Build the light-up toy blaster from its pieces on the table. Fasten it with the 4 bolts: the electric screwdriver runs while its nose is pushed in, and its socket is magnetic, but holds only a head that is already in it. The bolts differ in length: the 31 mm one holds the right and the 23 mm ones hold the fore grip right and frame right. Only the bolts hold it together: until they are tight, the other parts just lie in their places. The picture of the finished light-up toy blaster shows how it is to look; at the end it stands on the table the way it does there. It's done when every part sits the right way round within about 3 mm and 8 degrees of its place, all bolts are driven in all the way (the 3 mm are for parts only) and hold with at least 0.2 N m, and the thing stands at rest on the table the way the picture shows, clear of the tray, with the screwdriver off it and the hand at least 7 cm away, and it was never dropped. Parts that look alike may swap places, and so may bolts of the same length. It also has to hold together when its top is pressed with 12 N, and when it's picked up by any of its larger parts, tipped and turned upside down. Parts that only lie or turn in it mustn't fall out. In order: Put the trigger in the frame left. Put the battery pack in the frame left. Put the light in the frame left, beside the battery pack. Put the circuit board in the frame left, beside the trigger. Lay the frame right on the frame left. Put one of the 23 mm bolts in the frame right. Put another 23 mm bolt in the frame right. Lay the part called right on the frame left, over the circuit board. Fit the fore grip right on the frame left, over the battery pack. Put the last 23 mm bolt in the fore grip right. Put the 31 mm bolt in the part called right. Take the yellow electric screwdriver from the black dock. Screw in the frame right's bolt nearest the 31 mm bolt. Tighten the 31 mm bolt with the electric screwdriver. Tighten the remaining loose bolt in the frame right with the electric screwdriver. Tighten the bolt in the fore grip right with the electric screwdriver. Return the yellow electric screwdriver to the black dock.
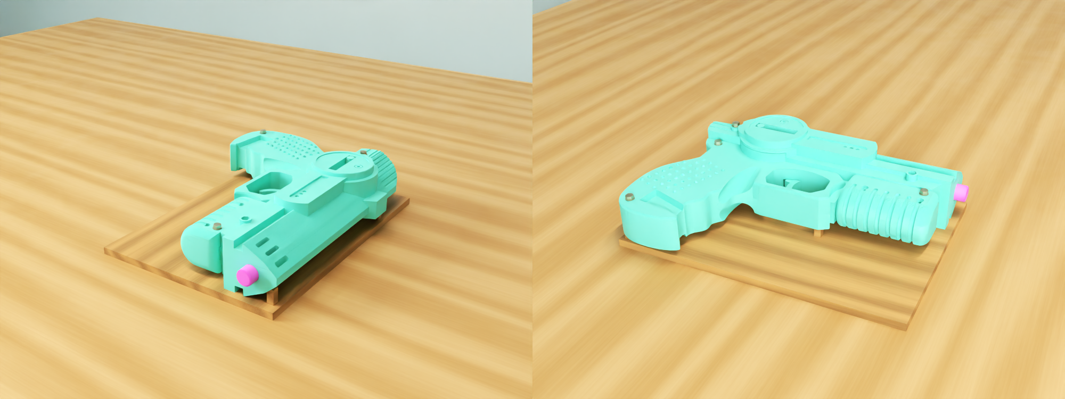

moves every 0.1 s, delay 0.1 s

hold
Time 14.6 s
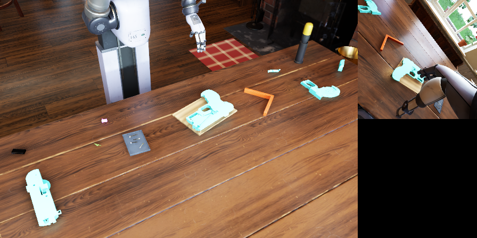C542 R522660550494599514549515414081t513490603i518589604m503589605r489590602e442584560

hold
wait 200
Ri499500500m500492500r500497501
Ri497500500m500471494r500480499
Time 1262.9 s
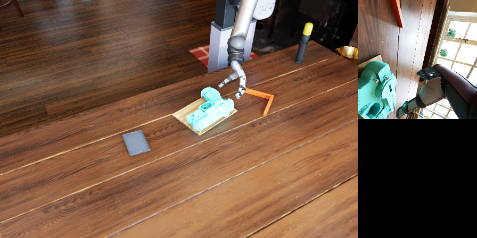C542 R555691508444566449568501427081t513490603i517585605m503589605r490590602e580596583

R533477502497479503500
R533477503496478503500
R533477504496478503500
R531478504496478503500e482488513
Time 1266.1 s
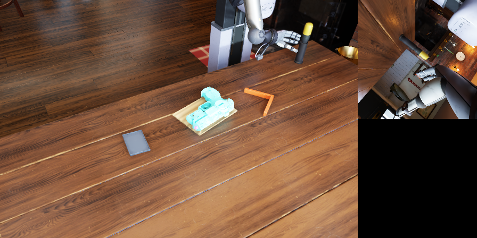C542 R629668560593526474525506597081t513490603i517585605m503589605r490590602e568591588

R515512541499478495500
R515513542500478495500
R515514543500478495500
R514516545500478496500e518514490
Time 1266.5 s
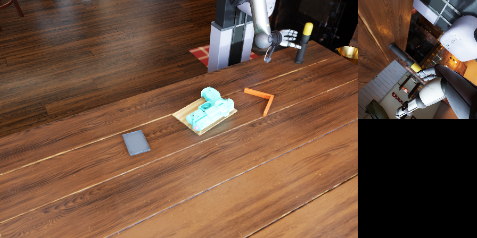C542 R634672575598520500499507600081t513490603i517585605m503589605r490590602e573594584

R513516546500479496500
R510516545500480496500
R509515541500481496500
R508513535500484497500
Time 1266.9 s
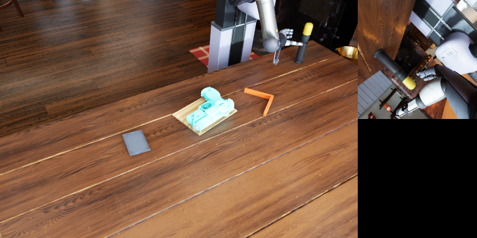C542 R639678592596515525473508596081t513490603i517585605m503589605r490590602e580599581

R507511528501487498500
R505508522501490498500
R503506516500493498500
R502503509
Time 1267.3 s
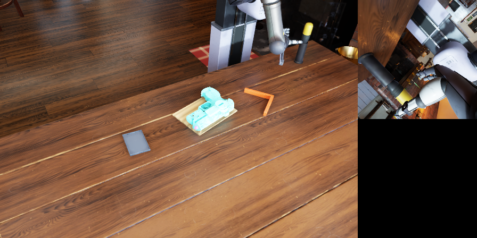C542 R641682604590512542457508590081t513490603i517585605m503589605r490590602e586603579

hold
hold
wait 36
R503500502
R511501505
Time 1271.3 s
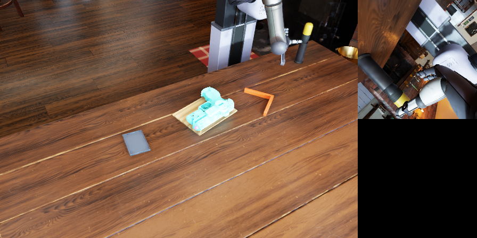C542 R641683606589511545455509589081t513490603i517585605m503589605r490590602e588604579

R521503509
R533505513500500501500
R541506515
R544506516
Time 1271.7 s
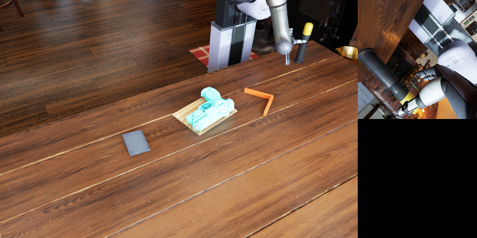C542 R649684609589511545454508589081t513490603i517585605m503589605r490590602e592606579

R541505516
R534504515
R527503514
R521502511
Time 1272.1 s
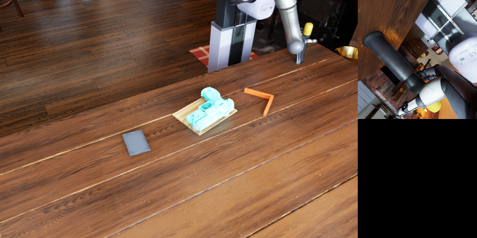C542 R663686614589511545454508589081t513490603i517585605m503589605r490590602e601610581

R516501509
R512501507
R508501506
R505500504
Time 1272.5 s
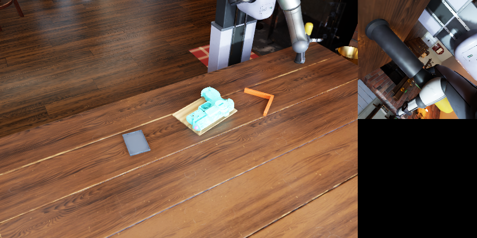C542 R669687617589511545454508589081t513490603i517585605m503589605r490590602e605611582

hold
hold
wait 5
Rt501502501i501500500m500499500
Rt506515503i500472499m500486499r500492501
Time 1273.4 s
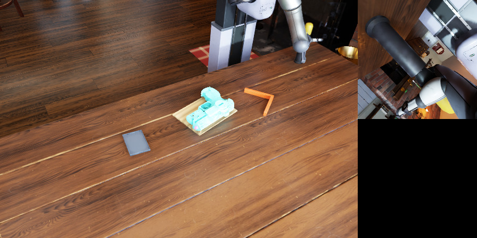C542 R670687618589511545455508589081t513490603i517585605m503589605r490590602e606612582

Rt511536500i500450480m501456486r500464496
Rt513552490i499454454m501448462r502445474
Rt510548480i501480453m501464453r502453453
Rt504529482m500488465r502478456
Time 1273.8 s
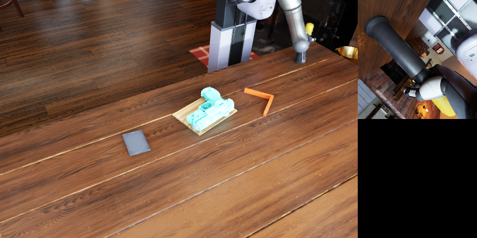C542 R670686618589511544455508589000t525533602i517532576m504538579r490541588e606612582

Rt502516487i500503482m500498483
Rt501511491i500505482m500500484r500501483
Rt499510492i500506479m500501482r500502482
Rt499510493i501507478m500502481r500503481
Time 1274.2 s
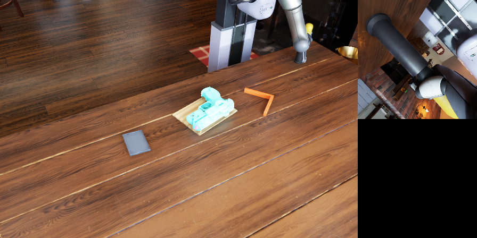C542 R670686618589511544455509589000t531548589i517531570m504532570r492529567e606611582

Rt499509493i501509478m500503480r500504480
Rt499507495i501510478m500504479r500506479
Rt498508495i500509480m500505478r500507478
Ri500508479m500506478r500507477
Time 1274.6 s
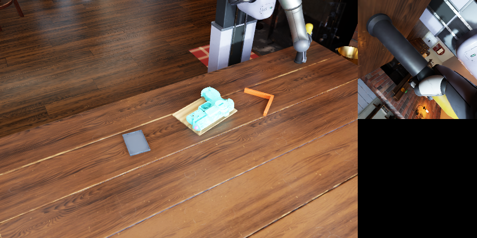C542 R670686618589511544455510589000t530550586i517530569m504531569r492528565e606611582

Rt498509495
Ri500508478m500506477
Rt498510495r499508477
Ri500508477r499508476
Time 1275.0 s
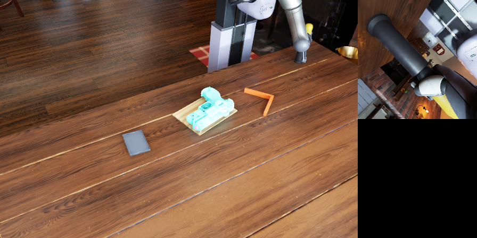C542 R670686618589511544454510589000t529550587i516530569m504530568r492527565e606611582

Rt498511494
Rt498512493m500506476r500508475
Rt499513493m501506475r499510474
Rt499513492i501508476r499510476
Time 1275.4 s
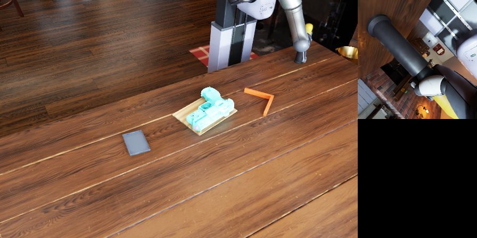C542 R670686618589512544454510588000t529550588i516529569m504530568r492526564e606611582

Rt498514491m500506474r499510474
hold
Ri500508476r500510474
Ri500508475
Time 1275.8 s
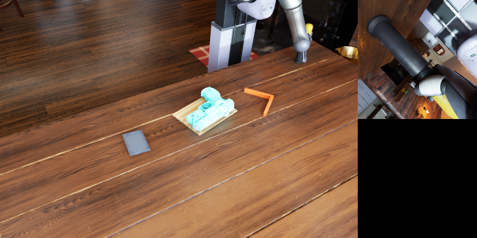C542 R670686618589512545454510588000t529550588i517529568m505529567r492525563e606611583

hold
hold
hold
hold
Ri500508474
hold
hold
hold
hold
hold
hold
Rr499511474
Rt498513491i499508474
hold
hold
hold
hold
hold
hold
Rt498512492
hold
Rt498512493
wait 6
Rt498512493
Ri500508474
hold
hold
hold
hold
hold
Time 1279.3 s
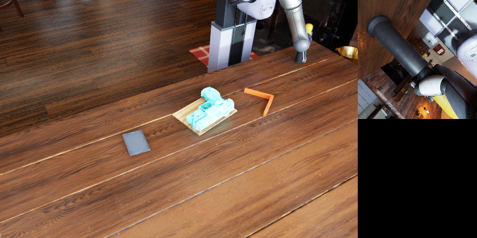C542 R670686618589512544454510588000t529550589i516528568m505528567r492525563e606611583

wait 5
Rt498512493
hold
hold
R498499500
R498496500
R498491500
R499485500
R499478501
R499472501
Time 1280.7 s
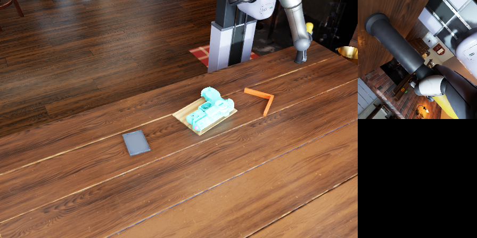C542 R670684618589512544455510589000t529550589i516528568m505528567r493525563e605609583

R500466502
R500458503
R501451502e481470513
R501453502
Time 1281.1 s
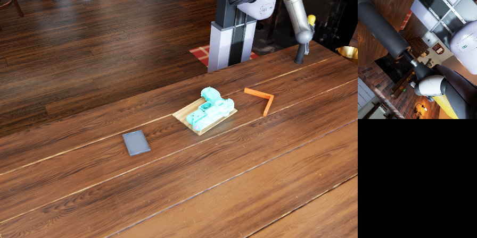C542 R670673617589511544454509589000t530550589i516528568m505528567r493524563e601601586

R501460502
R500470502
R501478502
R501487501
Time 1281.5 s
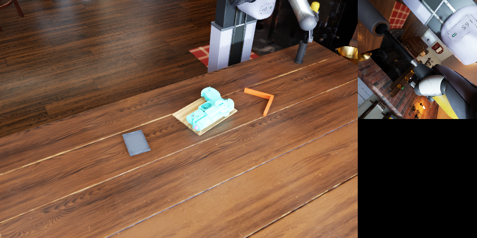C542 R670659618589512545454509589000t530550588i516528568m505528567r493524563e595592591

R500494501
hold
R500499501r500512475
hold
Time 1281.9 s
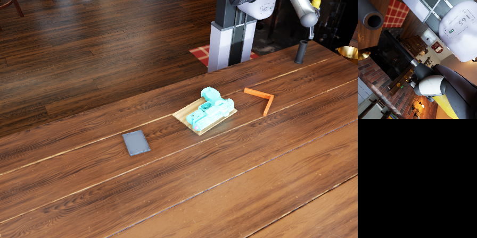C542 R670656618589511545455508589000t530550588i516528568m505528567r493524563e594591592

hold
R500499501
hold
hold
hold
hold
hold
Rr499512475
hold
hold
Ri499509474
hold
hold
Rt498512492
hold
hold
hold
hold
Rt499511494
Rr498512475
hold
hold
hold
hold
Rr499512475
hold
Ri500509474
Rr500512475
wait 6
B500499500
B500494500
B500486500
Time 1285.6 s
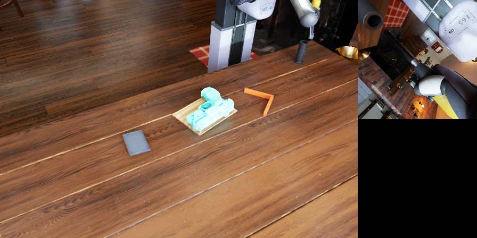C542 R670656618589511544455508589000t531550588i516528568m505528566r493524563e594591592

B499477500
B499469501
Rr499512475 B499462501
B499456501
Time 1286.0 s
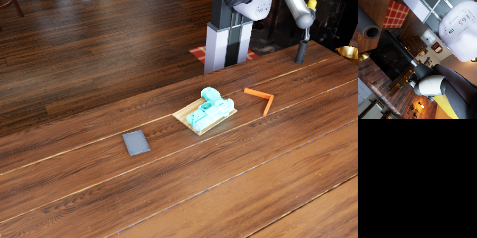C542 R663656614589511545454508589000t531550588i516528568m505528566r493524563e586591588

B498450501
B498445501
B498440501
B498436501
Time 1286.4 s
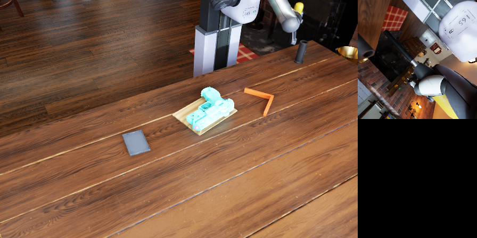C542 R644656604589511545454508588000t531550588i516528568m505528566r493524563e568591578

Rt497511493 B498432501
B498430501
B497428501
B497428501
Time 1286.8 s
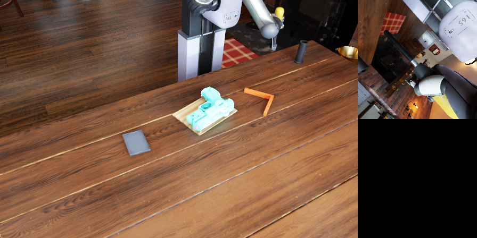C542 R619656590589511545454508588000t530550588i516528568m505528566r493524563e543591564

Rt498511494 B498429501
B498430501
B498432501
B498435501
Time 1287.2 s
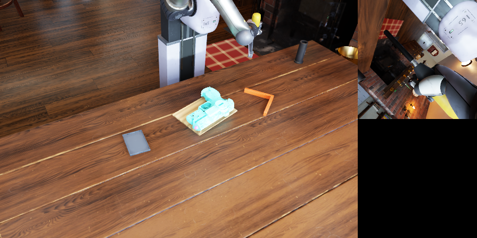C542 R592656576588511545454508588000t530550588i516528568m505528566r493524563e516591549

B498439501
B498444501
B498449501
B499455501
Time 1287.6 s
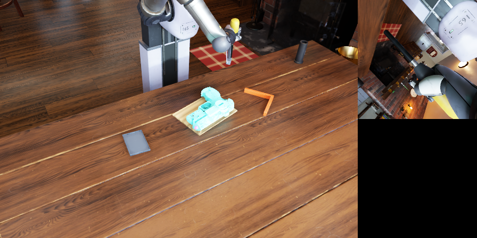C542 R568655563588511546453508588000t530550588i516528568m505528566r493524563e493591536

B499462501
B499469501
Rr498512475 B499477500
B500485500
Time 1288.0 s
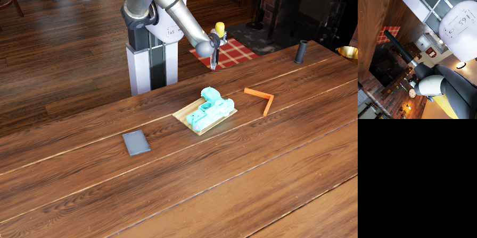C542 R554655555588511546453508588000t530550588i516528568m505528566r493524563e478591528

B500493500
hold
Rr499512475
hold
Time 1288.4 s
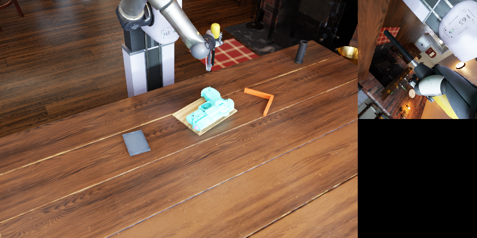C542 R550656553588511546453508588000t530550588i516528568m505528566r492524563e475591526

hold
hold
Rr500512475
hold
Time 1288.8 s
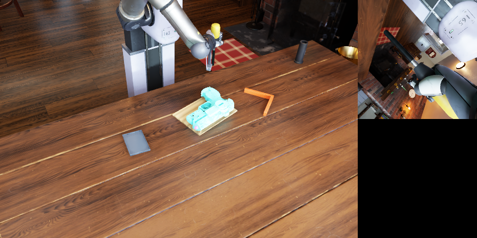C542 R550656553588511546453508588000t530550588i516528568m505528566r493524563e475591526

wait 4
Rt499511493
hold
hold
Rt498511494
R498500497499502501500
R494502489499505501500
R490505478498509501500i499509474
R488509468497511502500
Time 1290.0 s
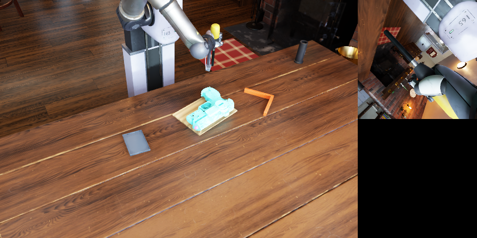C542 R550656551589511544455509589000t531550588i516528568m505528566r493524563e474591526

R488511460496514502500r499512475
R490513454496515503500
R490514450496516503500
R490514448496516503500
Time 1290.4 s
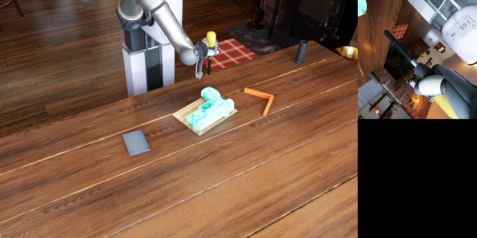C542 R546660537595514529470511595000t531550588i516528568m505528566r493524563e468591523

R490513448496516503500
R490512451496516503500
R492510457497514502500
R494509464497512502500
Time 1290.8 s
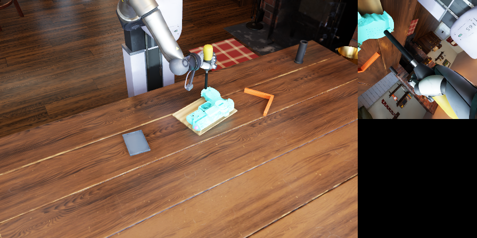C542 R543665518598518509488515598000t531550588i516528568m505528566r493524563e465594520

R496507472498509502500t497511493
R498504479498507502500
R499502487499505501500
R499501494
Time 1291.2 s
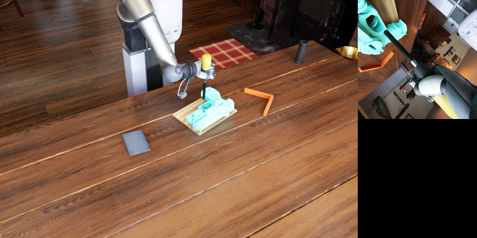C542 R541668505598520497500517598000t530550588i516528568m505528566r493524563e463596517

Rt498511494
R500499501
hold
Ri500509474
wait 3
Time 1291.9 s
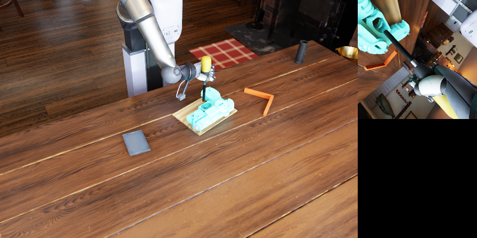C542 R541669503598520494502518598000t530550588i516528568m505528566r492524562e463596517

hold
hold
Rr498512475
hold
hold
hold
Rr499512475
hold
hold
hold
Rr500512475
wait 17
Rr499512475
hold
hold
hold
R506499504
R514499508
R524500514499500501500
R532500519m501508475
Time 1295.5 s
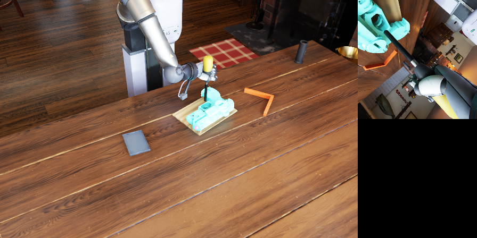C542 R543669505598520494502518598000t530550588i516528568m505528566r493524562e464597517

R537502523e519503503
R539503524499500501500
R536504522
R531504519
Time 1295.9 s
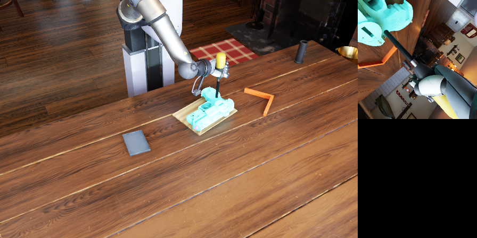C542 R556670512598520494502519598000t531550588i516528568m505527566r493524562e471598518

R524505515
R517506512t499511494m500508475
R510507507
R504508504i501509474r499512475
